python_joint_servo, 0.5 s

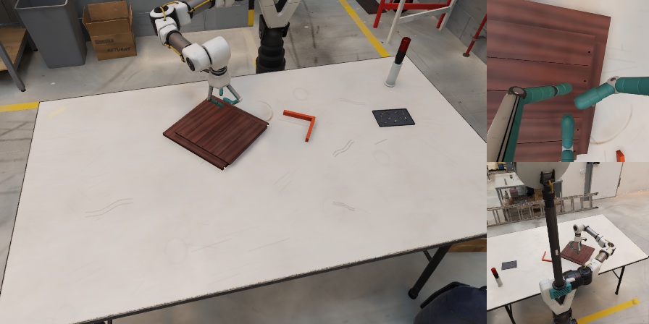R joints 90 65 -72 84 -88 108 94, 530 -385 830, -22 7 -97, -26 96 13, 8, tips 0 0 200, 13 8 146, -14 8 146. Torso joints 207. Base. Camera 1639 -593 1783, -63 17 -76, 25 97 1
arm.servo_j([1.566, 1.136, -1.256, 1.463, -1.537, 1.883, 1.632])
arm.gripper.move(0.008)
arm.move_thumb(0.000, 0.000, 0.200)
arm.move_index(0.013, 0.008, 0.146)
arm.move_middle(-0.014, 0.008, 0.146)
torso.move(0.207)
base.move(0.000, 0.000, 0.000)

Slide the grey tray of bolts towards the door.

arm.servo_j([1.546, 0.982, -1.215, 1.500, -1.484, 1.823, 1.324])
arm.move_index(0.014, 0.008, 0.146)
